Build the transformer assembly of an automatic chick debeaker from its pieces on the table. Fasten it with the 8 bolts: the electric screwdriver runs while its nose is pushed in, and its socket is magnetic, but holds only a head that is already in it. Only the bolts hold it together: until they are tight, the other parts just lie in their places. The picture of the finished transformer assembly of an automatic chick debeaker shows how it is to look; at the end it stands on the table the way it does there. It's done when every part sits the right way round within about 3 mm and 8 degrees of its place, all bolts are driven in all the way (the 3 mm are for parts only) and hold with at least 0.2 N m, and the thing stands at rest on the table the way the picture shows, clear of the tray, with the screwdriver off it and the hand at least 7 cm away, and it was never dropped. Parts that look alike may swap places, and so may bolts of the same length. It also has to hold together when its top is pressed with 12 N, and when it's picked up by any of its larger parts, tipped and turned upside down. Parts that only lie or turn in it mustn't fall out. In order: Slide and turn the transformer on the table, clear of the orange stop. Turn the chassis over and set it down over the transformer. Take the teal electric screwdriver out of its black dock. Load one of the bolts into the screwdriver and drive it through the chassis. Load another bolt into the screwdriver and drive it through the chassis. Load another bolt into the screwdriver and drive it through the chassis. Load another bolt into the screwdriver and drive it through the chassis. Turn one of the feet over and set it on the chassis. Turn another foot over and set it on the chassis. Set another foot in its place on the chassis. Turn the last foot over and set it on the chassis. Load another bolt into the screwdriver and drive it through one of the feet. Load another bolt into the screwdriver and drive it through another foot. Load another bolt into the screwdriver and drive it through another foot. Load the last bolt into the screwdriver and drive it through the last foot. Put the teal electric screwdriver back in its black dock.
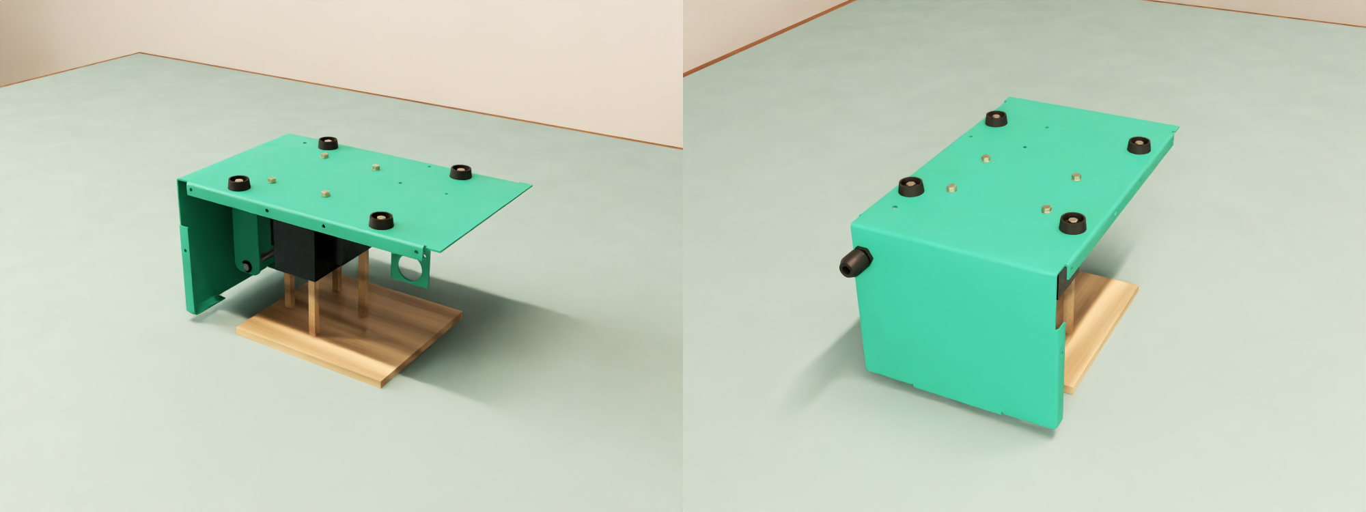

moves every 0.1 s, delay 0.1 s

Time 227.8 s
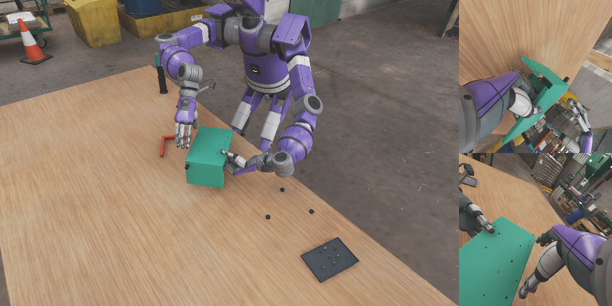C540 R463668469501600500480500402096t515488623i521606624m504606625r487607622e434621561 L493679455421464550542409502000t516458624i522447625m505448626r488453620e574658499

Li498523488m500511494
Lm501512493
Li497522489
Li498522488m502513493
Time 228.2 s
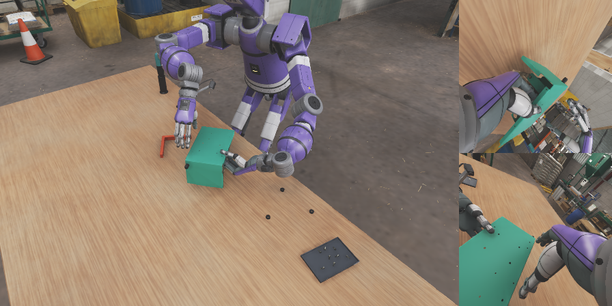C540 R463668469501600500480500402096t515488623i521606624m504606625r487607622e434621561 L493679455421464550542409502000t515458624i521446625m503448625r488454620e574658499

Li498523488
Li497522489m501511494
Lm496507497r500503498
Lt500465481i498520490
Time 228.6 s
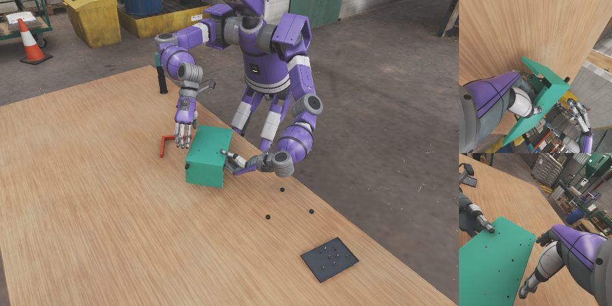C540 R463668469501600500480500402096t515488623i521606624m504606625r487607622e434621561 L493679455421464550542409502000t516458624i522447624m509447626r488454620e574658499

Lm498510495
Li497521489m500512494r501502499
Li498523488m501513493
Lr501501500
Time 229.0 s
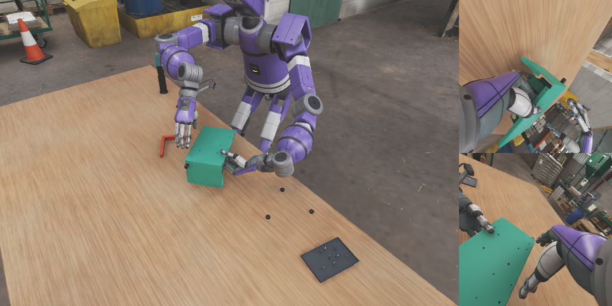C540 R463668469501600500480500402096t515488623i521606624m504606625r487607622e434621561 L493679455421464550542409502000t515458624i520446625m504447626r487454619e574658499

Li497521489m499511494
Li497519490m497509496r501503498
Lr501504498
Lt501465481i497520490m500512494
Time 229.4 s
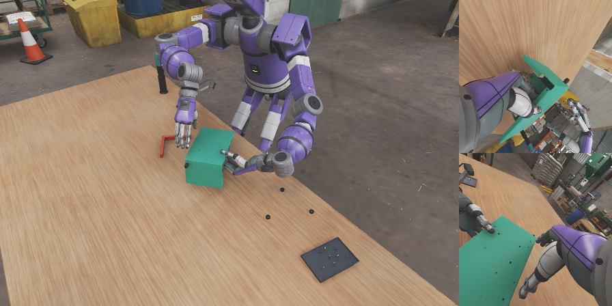C540 R463668469501600500480500402096t515488623i521606624m504606625r487607622e434621561 L493679455421464550542409502000t515458624i522447625m505447626r488453620e574658499

Li497522489
hold
hold
Li497521489
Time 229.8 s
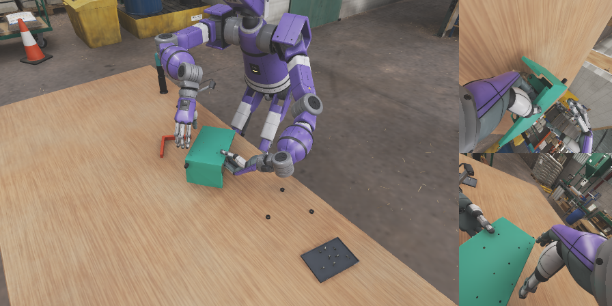C540 R463668469501600500480500402096t515488623i521606624m504606625r487607622e434621561 L493679455421464550542409502000t515458624i522446625m505448626r488454620e574658499

hold
hold
Lm500512493
hold
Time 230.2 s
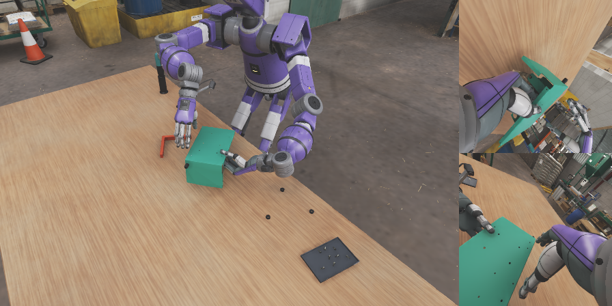C540 R463668469501600500480500402096t515488623i521606624m504606625r487607622e434621561 L493679455421464550542409502000t515458624i522446625m504448626r488454620e574658499

Lm501513493
Li497522489m503513493
Lm504514493
Lm503513493
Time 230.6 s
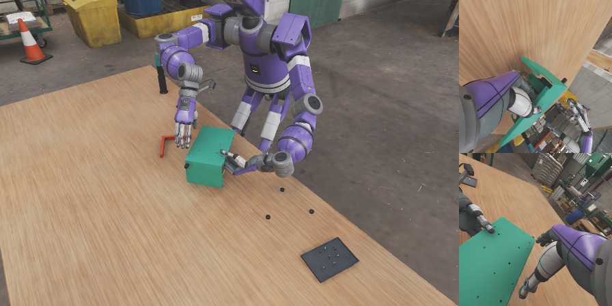C540 R463668469501600500480500402096t515488623i521606624m504606625r487607622e434621561 L493679455421464550542409502000t516458624i522446625m503449625r488454620e574658499

Lm502512494
Lm502512493
Li497521489m499510495
Lm496508496
